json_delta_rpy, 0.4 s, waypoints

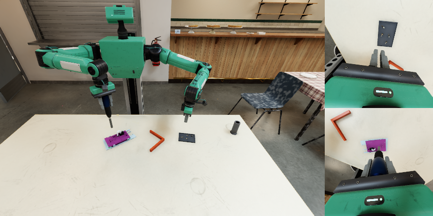R 623 6 1063, 1 0 -100, 65 -76 0, 37. L 533 468 897, -3 -6 -100, 97 -23 -2, 8. Base. Camera 1297 308 1510, -83 0 -56, -1 100 1

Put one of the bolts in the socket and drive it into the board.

{"right": {"position": {"x": 21.9, "y": -38.3, "z": -0.9}, "rotation": {"roll": 0.0, "pitch": 0.4, "yaw": 0.0}, "grip": 0.00}, "left": {"position": {"x": 21.7, "y": -23.4, "z": -77.3}, "rotation": {"roll": -1.3, "pitch": -0.6, "yaw": -9.5}}, "base": {"forward": 0.0, "left": -0.5, "turn_left": 0.0}}
